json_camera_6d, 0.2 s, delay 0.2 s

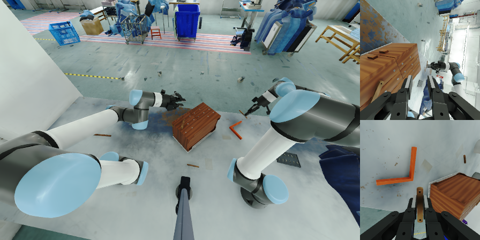R 498 -47 885, -54 64 54, -65 9 -75, 11. L 7 -107 742, 81 0 59, 44 -68 -59, 30. Camera 856, 0 -60 -80
{"right": {"position": [0.498, -0.047, 0.885], "rotation": [0.529, 0.762, -0.373, -0.654, 0.086, -0.752], "gripper": 0.011}, "left": {"position": [0.007, -0.107, 0.742], "rotation": [-0.398, -0.736, 0.548, 0.438, -0.677, -0.591], "gripper": 0.030}}

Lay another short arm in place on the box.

{"right": {"position": [0.408, -0.070, 0.850], "rotation": [0.523, 0.789, -0.323, -0.483, -0.038, -0.875], "gripper": 0.000}, "left": {"position": [0.010, -0.124, 0.741], "rotation": [-0.381, -0.714, 0.587, 0.188, -0.682, -0.707], "gripper": 0.030}}
